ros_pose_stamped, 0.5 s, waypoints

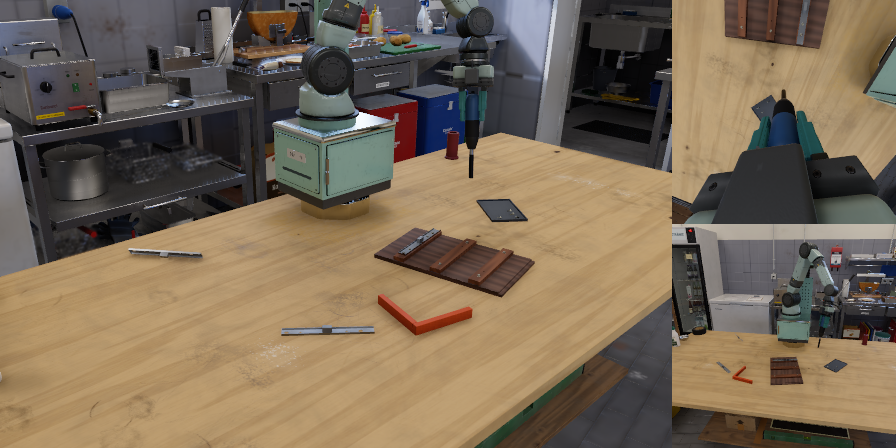R 274 214 271, 19 -14 -97, -85 -52 -9, 36. Camera 1220 -1065 647, -69 60 -40, 66 75 0
pose: {position: {x: 0.2744, y: 0.2143, z: 0.2708}, orientation: {x: 0.864, y: -0.489, z: 0.116, w: 0.016}}
gripper: {position: 0.0358}

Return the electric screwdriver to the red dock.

pose: {position: {x: 0.2207, y: 0.3340, z: 0.2709}, orientation: {x: 0.976, y: -0.200, z: 0.082, w: 0.014}}
gripper: {position: 0.0000}
